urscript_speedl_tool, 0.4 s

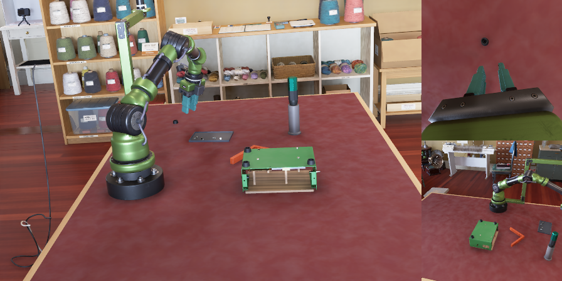R -135 610 2089, -23 95 21, 66 -1 75, 31. Camera 680, -3 34 94, 100 8 0

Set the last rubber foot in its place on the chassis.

speedl(in_tool([0.149, -0.020, 0.083, -0.03, 0.01, 0.08]), a=5)
rq_move(172)
